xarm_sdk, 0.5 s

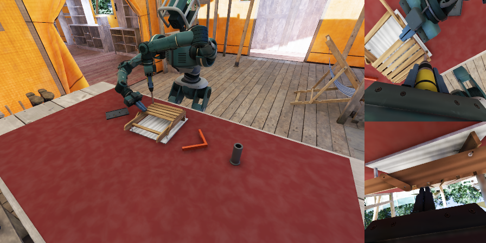R 519 47 95, -1 87 -49, -100 -1 0, 2. L 414 20 213, 1 0 -100, -71 -70 0, 34. Base. Camera 1087 734 598, -67 -48 -57, -57 82 -2
right.set_servo_cartesian([519.0, 46.8, 94.6, 179.8, 60.8, -89.6])
right.set_gripper_position(16)
left.set_servo_cartesian([413.7, 20.3, 213.2, -179.9, -0.3, -45.2])
left.set_gripper_position(264)
base.move(0.0, 0.0, 0.0)

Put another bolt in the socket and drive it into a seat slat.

right.set_servo_cartesian([519.5, 45.2, 88.8, 180.1, 59.7, -89.8])
right.set_gripper_position(26)
left.set_servo_cartesian([414.0, 20.5, 229.7, -180.0, -0.3, -45.2])
left.set_gripper_position(0)
